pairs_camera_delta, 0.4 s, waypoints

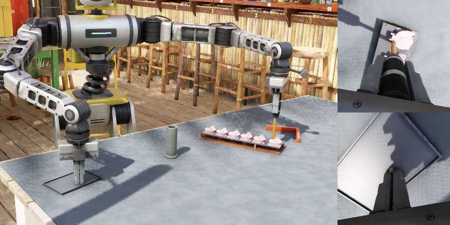R -266 198 1315, -2 96 28, 96 -6 28, 2. L 390 -15 1595, -1 96 28, -39 26 -88, 30. Base. Camera 589, 2 -96 -29

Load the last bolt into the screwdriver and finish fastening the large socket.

R: position x=+3 y=-22 z=-3 rotation rx=+1.2 ry=+1.5 rz=-0.4 grip=-2 | L: position x=-15 y=+2 z=+12 rotation rx=-4.8 ry=+1.8 rz=-6.7 grip=-30 | base forward=+0 left=+0 turn_left=+0.0
